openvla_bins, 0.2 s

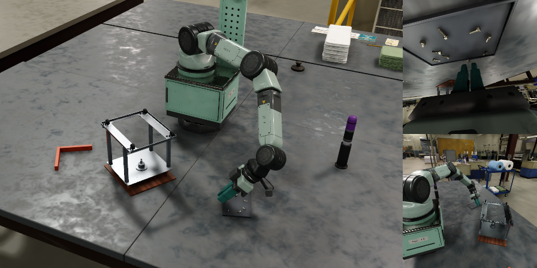R 72 211 1551, -66 61 44, -8 52 -85, 10. Camera 1026, 4 -85 -53

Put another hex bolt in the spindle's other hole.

128 129 129 129 129 128 27
